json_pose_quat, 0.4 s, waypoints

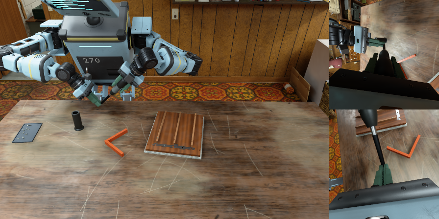R 446 51 911, 6 61 -79, 100 -10 0, 2. L 457 159 1008, -7 -70 -71, 7 71 -70, 36. Base. Camera 1488 387 1587, -83 -1 -56, -1 100 0
{"right": {"position": [0.446, 0.051, 0.911], "rotation": [0.221, -0.700, -0.635, -0.240], "gripper": 0.002}, "left": {"position": [0.457, 0.159, 1.008], "rotation": [0.019, -0.044, -0.924, 0.379], "gripper": 0.036}, "base": [0.000, 0.000, 0.000]}

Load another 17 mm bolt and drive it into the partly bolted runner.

{"right": {"position": [0.445, 0.056, 0.916], "rotation": [0.220, -0.700, -0.635, -0.242], "gripper": 0.000}, "left": {"position": [0.456, 0.159, 1.008], "rotation": [0.022, -0.045, -0.924, 0.379], "gripper": 0.000}}
